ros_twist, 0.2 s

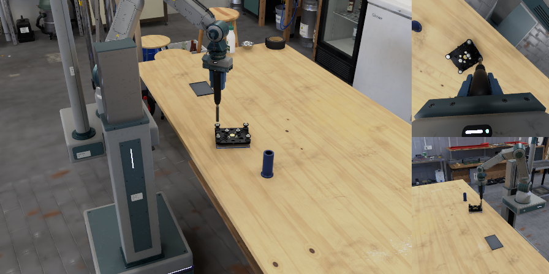R -93 -396 239, 0 0 -100, 74 68 0, 35. Base. Camera -1564 210 1006, 79 -30 -54, -36 -93 -1

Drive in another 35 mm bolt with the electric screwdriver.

twist: {linear: {x: 0.006, y: 0.002, z: -0.021}, angular: {x: 0.00, y: 0.00, z: 0.00}}
gripper: {position: 0.025}
cmd_vel: {linear: {x: 0.000, y: 0.000}, angular: {z: 0.00}}
